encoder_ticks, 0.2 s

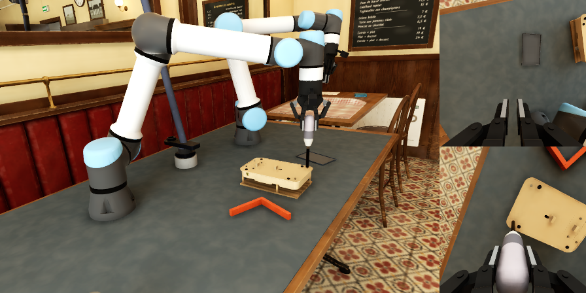R joints 35 26 75 102 89 98, 535 83 989, -1 1 -100, -89 -45 0, 33. L joints -45 -14 103 78 80 -63, 428 538 1092, -1 -26 -97, -29 -93 25, 11. Camera 913 -887 1257, -59 74 -32, 79 61 -6
2447,2349,2897,3206,3059,3167,33,1535,1892,3216,2936,2954,1335,11

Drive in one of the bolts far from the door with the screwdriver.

2446,2349,2907,3220,3058,3167,23,1535,1892,3216,2936,2954,1335,11
